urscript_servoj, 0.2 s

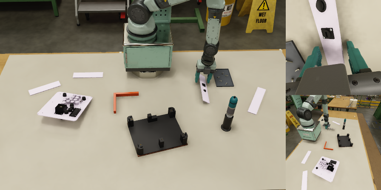R joints -69 54 -1 123 -4 7 75, 135 299 21, -1 -7 -100, -4 -100 7, 55. Camera 1419 -57 1168, -71 2 -70, 2 100 0
servoj([-1.2065, 0.9397, -0.0145, 2.1536, -0.0700, 0.1170, 1.3071])
rq_move(105)

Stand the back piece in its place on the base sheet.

servoj([-1.2074, 0.9447, -0.0145, 2.1497, -0.0692, 0.1150, 1.3073])
rq_move(78)
